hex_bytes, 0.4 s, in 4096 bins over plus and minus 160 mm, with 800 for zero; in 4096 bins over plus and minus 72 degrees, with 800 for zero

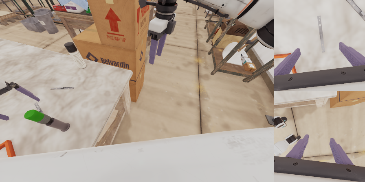R 94 284 402, -2 100 1, 56 0 83, 70. L -602 444 197, 0 100 -1, 64 0 77, 128. Base. Camera 550, 0 83 56, 100 0 0

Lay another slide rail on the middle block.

80D7FA7FE8008008007487FF7EC7FD80080080000B8DC800801
